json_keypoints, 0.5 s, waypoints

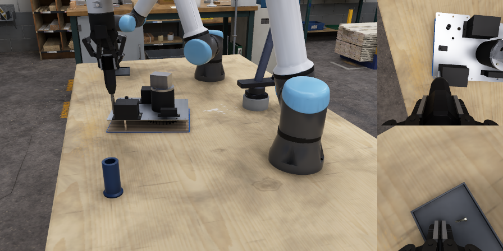R 499 -654 30, -18 -27 -95, -83 56 0, 2. L 548 77 232, -4 0 -100, -98 17 4, 34. Camera 562 1199 510, -22 -88 -41, -97 24 0
{"right": {"points": [520.5, -622.2, 143.9, 507.6, -660.2, 30.3, 489.7, -648.0, 30.4]}, "left": {"points": [552.9, 76.9, 352.1, 521.5, 81.2, 233.3, 574.4, 72.0, 231.1]}}

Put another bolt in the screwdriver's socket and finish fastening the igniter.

{"right": {"points": [520.7, -621.8, 142.8, 506.8, -660.2, 29.6, 490.3, -649.0, 29.5]}, "left": {"points": [551.2, 77.5, 345.5, 525.6, 80.5, 226.2, 568.9, 73.0, 224.8]}}
